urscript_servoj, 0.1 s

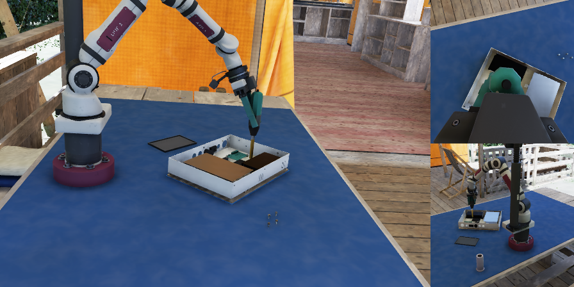R joints -19 31 98 -42 39 55, 499 96 160, 43 -17 -89, -35 -94 1, 34. Camera 283 -1167 557, 7 93 -35, 100 -5 8
servoj([-0.3305, 0.5476, 1.7111, -0.7354, 0.6731, 0.9518])
rq_move(147)

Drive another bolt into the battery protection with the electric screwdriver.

servoj([-0.3311, 0.5499, 1.7125, -0.7398, 0.6698, 0.9584])
rq_move(254)
